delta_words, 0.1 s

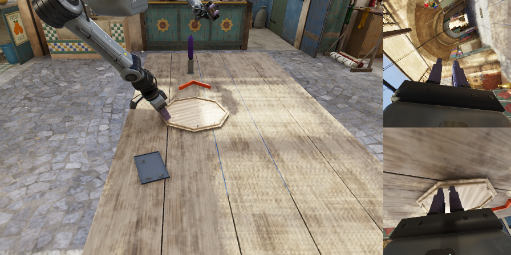R -108 549 955, 37 89 25, -51 -3 86, 16. L 118 184 1423, 4 -21 -98, 60 79 -14, 27. Base. Camera 595, 0 54 84, 100 -1 0

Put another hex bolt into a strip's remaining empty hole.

R right 25 up 20 near 19 tipnear 1 ccw 3 tipright 3 close 4 L right 0
